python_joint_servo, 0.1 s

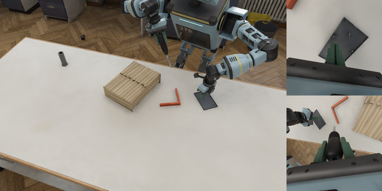R joints 136 23 -74 86 112 -89 44, 514 -19 349, 1 42 -91, 43 -82 -38, 36. L joints 135 53 -120 106 97 -66 121, 499 283 49, 0 -8 -100, -95 31 -2, 2. Torso joints 351. Base. Camera 1453 501 1107, -54 -38 -75, -56 83 -2
right.servo_j([2.375, 0.399, -1.283, 1.498, 1.956, -1.559, 0.762])
right.gripper.move(0.036)
left.servo_j([2.354, 0.929, -2.088, 1.852, 1.687, -1.159, 2.112])
left.gripper.move(0.002)
torso.move(0.351)
base.move(0.000, 0.000, 0.000)

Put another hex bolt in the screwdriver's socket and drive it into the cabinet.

right.servo_j([2.373, 0.400, -1.283, 1.498, 1.956, -1.557, 0.762])
right.gripper.move(0.000)
left.servo_j([2.310, 0.950, -1.993, 1.842, 1.837, -1.077, 2.107])
left.gripper.move(0.000)
torso.move(0.352)
